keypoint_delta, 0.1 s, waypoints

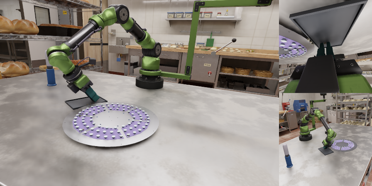R -182 242 667, 45 80 40, -66 0 75, 10. Camera 263, 2 30 95, 100 -5 0

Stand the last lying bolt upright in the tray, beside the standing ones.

R500500501497501502503501495
